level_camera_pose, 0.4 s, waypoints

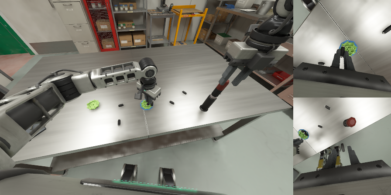R 291 227 264, 0 100 0, 100 0 -9, 34. L 13 419 326, 4 100 3, -75 1 66, 12. Base. Head 5 50. Camera 496, 0 77 64, 100 0 0
R573557316500600500600500491034 L503605332504600503425501566012 B500500500 E500500

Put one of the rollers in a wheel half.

R573557316499600500600501491034 L506604333507600504429502570007
